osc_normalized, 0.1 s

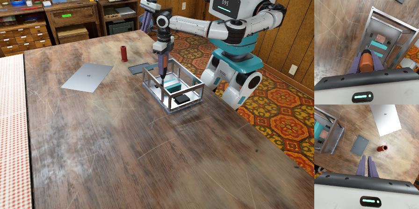R 496 -299 999, 31 1 -95, 33 -94 10, 10. L 568 85 928, 1 1 -100, -85 -53 -1, 34. Base. Camera 1041 936 1522, -35 -68 -65, -89 46 0

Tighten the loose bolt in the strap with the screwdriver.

[0.000, 0.000, 0.000, 0.000, 0.000, 0.000, 0.85, 0.000, 0.000, 0.000, 0.000, 0.000, 0.000, 0.63, 0.000, 0.000, 0.000]
